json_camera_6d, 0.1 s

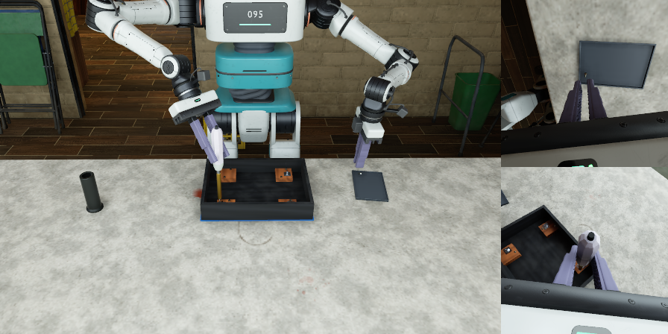R -84 -30 1122, 43 90 3, -74 37 -56, 28. L 341 -17 1337, -4 76 65, 7 65 -76, 12. Base. Camera 781, 0 -83 -56
{"right": {"position": [-0.084, -0.030, 1.122], "rotation": [0.519, -0.222, -0.826, -0.738, 0.371, -0.563], "gripper": 0.028}, "left": {"position": [0.341, -0.017, 1.337], "rotation": [0.997, -0.014, 0.074, 0.066, 0.648, -0.759], "gripper": 0.012}, "base": [0.000, 0.000, 0.000]}

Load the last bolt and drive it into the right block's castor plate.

{"right": {"position": [-0.084, -0.031, 1.121], "rotation": [0.518, -0.223, -0.826, -0.738, 0.371, -0.563], "gripper": 0.000}, "left": {"position": [0.345, -0.014, 1.340], "rotation": [0.999, 0.027, -0.034, -0.043, 0.661, -0.749], "gripper": 0.012}, "base": [0.000, 0.000, 0.000]}
